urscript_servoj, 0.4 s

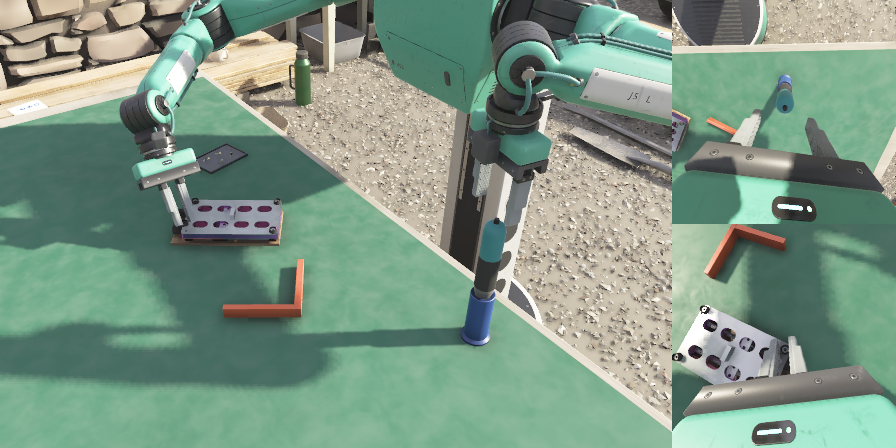R joints 67 34 -79 83 -83 60 -49, 653 -75 823, 1 57 -82, 100 -2 0, 14. L joints 105 90 -91 131 100 -100 31, 375 421 1030, 0 -1 -100, 19 98 -1, 66. Torso joints 602. Base. Camera 975 887 1527, -46 -66 -59, -82 57 0
servoj([1.1718, 0.5898, -1.3842, 1.4486, -1.4494, 1.0504, -0.8523]) # right
rq_move(222) # right
servoj([1.8395, 1.5702, -1.5873, 2.2886, 1.7373, -1.7529, 0.5398]) # left
rq_move(102) # left
set_torso([0.602])
set_base([0.000, 0.000, 0.0000])

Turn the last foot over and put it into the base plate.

servoj([1.1589, 0.5822, -1.3882, 1.4374, -1.4557, 1.0386, -0.8605]) # right
rq_move(233) # right
